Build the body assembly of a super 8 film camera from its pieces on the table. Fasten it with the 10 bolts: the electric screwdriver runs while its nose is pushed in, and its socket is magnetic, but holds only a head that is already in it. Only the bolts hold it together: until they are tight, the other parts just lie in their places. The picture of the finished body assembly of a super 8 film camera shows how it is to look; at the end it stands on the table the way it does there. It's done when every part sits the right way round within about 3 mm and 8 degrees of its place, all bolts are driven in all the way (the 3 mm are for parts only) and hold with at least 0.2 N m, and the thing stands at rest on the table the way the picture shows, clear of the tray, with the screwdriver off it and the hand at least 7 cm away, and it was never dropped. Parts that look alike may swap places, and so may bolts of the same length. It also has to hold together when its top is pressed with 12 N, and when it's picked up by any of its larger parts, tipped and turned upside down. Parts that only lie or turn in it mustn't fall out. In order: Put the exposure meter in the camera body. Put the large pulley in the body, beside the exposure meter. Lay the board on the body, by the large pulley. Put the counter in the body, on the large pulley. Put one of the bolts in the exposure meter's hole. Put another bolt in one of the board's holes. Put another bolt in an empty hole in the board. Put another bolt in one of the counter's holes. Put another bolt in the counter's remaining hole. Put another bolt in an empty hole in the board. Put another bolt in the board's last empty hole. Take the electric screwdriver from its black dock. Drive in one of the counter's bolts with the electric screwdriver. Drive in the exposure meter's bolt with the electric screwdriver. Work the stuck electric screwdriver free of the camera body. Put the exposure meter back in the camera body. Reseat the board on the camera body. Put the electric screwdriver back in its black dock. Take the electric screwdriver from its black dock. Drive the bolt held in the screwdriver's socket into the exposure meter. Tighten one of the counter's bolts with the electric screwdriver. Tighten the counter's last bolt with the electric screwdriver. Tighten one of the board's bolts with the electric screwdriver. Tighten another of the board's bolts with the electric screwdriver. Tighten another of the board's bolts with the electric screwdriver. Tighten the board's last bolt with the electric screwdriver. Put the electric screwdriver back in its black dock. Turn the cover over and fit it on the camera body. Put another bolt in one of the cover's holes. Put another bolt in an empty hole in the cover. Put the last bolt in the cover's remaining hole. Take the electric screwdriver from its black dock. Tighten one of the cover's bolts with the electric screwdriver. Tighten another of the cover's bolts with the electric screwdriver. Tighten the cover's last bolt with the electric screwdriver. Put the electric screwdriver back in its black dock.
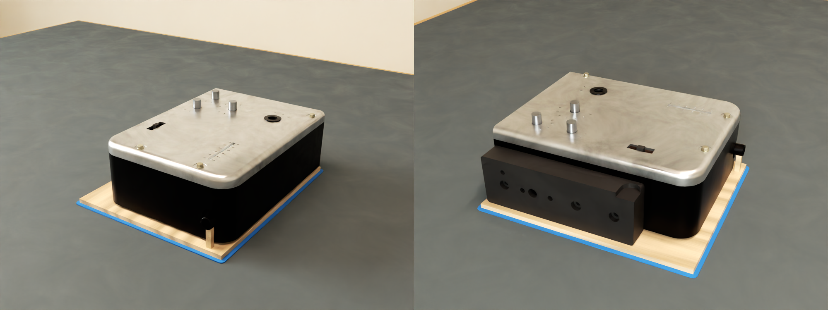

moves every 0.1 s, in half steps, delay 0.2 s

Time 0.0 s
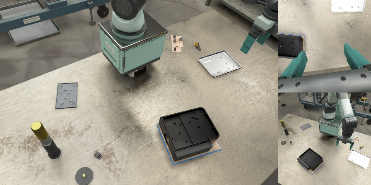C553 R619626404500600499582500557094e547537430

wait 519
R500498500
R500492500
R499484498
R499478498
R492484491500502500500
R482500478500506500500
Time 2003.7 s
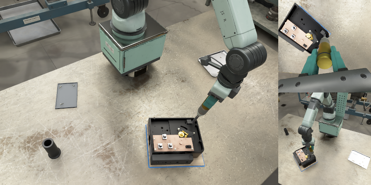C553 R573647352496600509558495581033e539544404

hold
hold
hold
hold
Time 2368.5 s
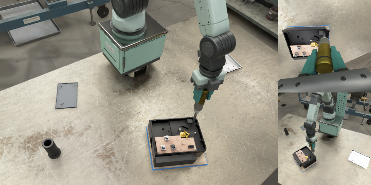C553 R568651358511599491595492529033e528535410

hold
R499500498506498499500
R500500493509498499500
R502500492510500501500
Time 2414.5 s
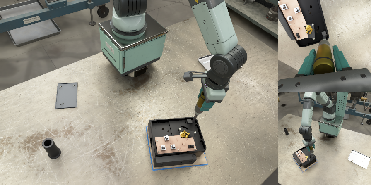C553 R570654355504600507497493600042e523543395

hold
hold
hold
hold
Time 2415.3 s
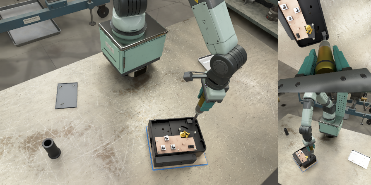C553 R570654354504600507497493600042e523543395

hold
hold
hold
hold
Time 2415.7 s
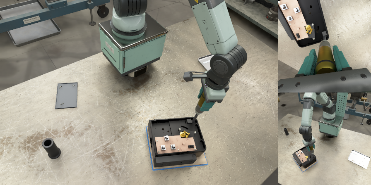C553 R570654354504600507497493600042e523543395

hold
hold
hold
hold
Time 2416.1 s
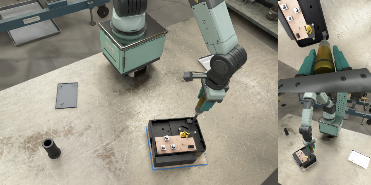C553 R570654354504600507497493600042e523543395

hold
hold
hold
hold
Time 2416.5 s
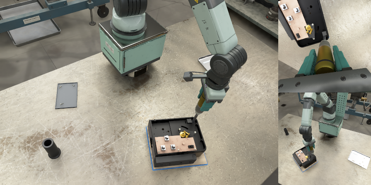C553 R570654354504600507497493600042e523543395

hold
hold
hold
hold
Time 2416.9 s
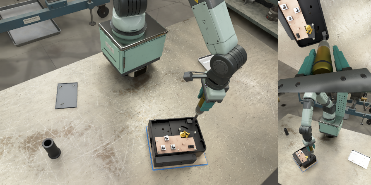C553 R570654354504600507497493600042e523543395

hold
hold
hold
hold
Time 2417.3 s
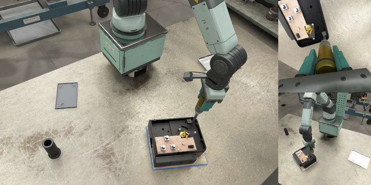C553 R570654354504600507497493600042e523543395

hold
hold
hold
hold
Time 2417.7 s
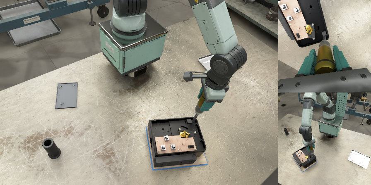C553 R570654355504600507497493600042e523543395

hold
hold
hold
hold
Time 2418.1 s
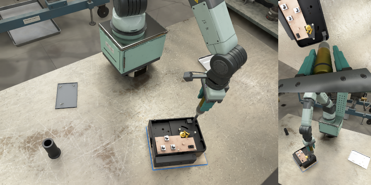C553 R570654354504600507497493600042e523543395

hold
hold
hold
hold
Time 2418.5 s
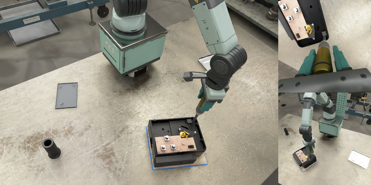C553 R570654354504600507497493600042e523543395

hold
hold
hold
hold
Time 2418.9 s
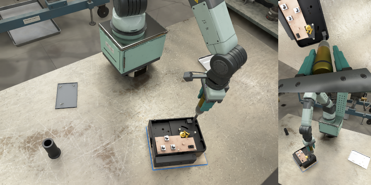C553 R570654355504600507497493600042e523543395

hold
hold
hold
hold
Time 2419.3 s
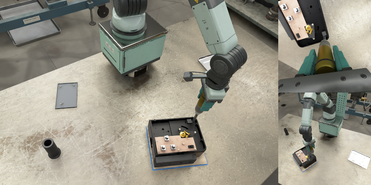C553 R570654355504600507497493600042e523543395

hold
hold
hold
hold
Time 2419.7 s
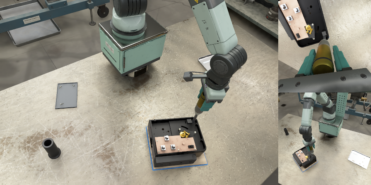C553 R570654354504600507497493600042e523543395

hold
hold
hold
hold
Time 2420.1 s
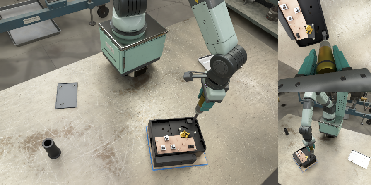C553 R570654354504600507497493600042e523543395

hold
hold
hold
hold
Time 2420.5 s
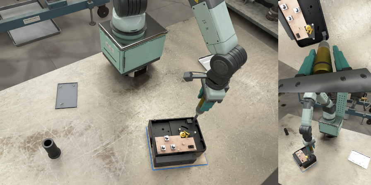C553 R570654354504600507497493600042e523543395

hold
R501500502500506500500
R501500502500520500500
R500502500501530502500
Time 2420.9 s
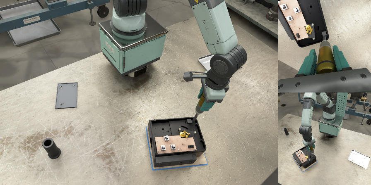C553 R570654355504600507498493600042e523543395

R500502500501534502500
R501502502501536502500
R501502502499536503500
R501504502499536503500
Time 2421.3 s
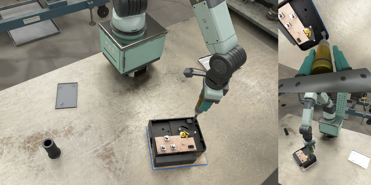C553 R570654355505600506520493598042e524543396

R501502502500536500500
R501502502500534500500
R501502502501536502500
R501502502501530502500
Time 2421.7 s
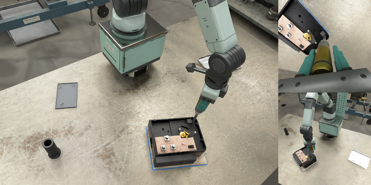C553 R570655355505600505548493587042e527542398

R500500500500516500500
R500500500500504500500
hold
hold
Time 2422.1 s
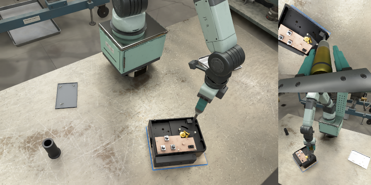C553 R570655355506600504560493580042e528542399

hold
hold
hold
hold
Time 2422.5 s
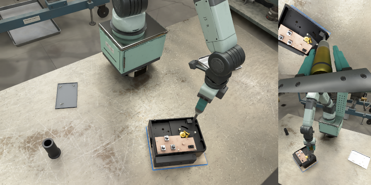C553 R570655355505600505560493580042e528542399

hold
hold
hold
hold
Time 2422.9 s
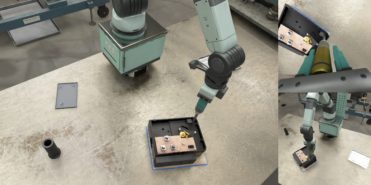C553 R570655355505600505560493580042e528542399

hold
hold
hold
hold
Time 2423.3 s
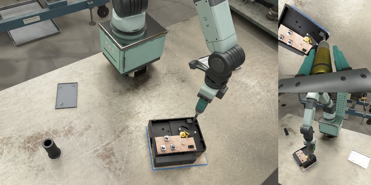C553 R570655355505600505560493580042e528542399

hold
hold
R500500500500500500460
R500500500500500500460
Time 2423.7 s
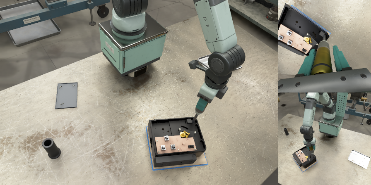C553 R570655355505600505560493580042e528542399

R500500500500500500460
R500500500500500500465
hold
hold
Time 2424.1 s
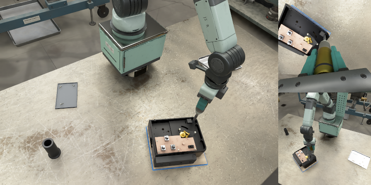C553 R570655355505600504560493580033e528542399

hold
hold
hold
hold
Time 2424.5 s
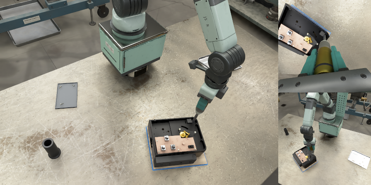C553 R570655355506600504560494580034e528542399

hold
hold
hold
hold
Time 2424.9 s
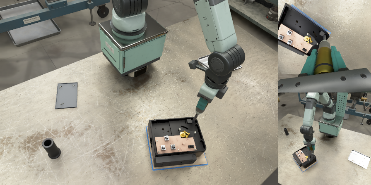C553 R570655355506600504560494580033e528542399

hold
hold
hold
hold
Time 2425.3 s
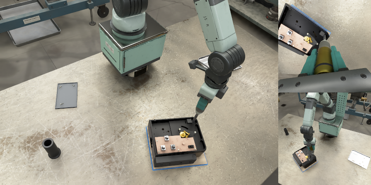C553 R570655355505600504560494580033e528542399

hold
hold
hold
hold
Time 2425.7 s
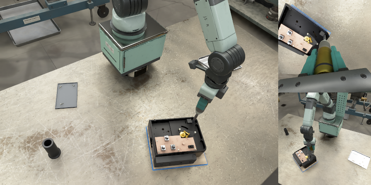C553 R570655355506600504560493580033e528542399

hold
hold
hold
R498502501
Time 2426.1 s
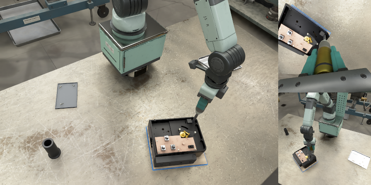C553 R570655355506600504560493580033e528542399

R497502499504500500500
R496502498506500499500
R495502496505500497500
hold
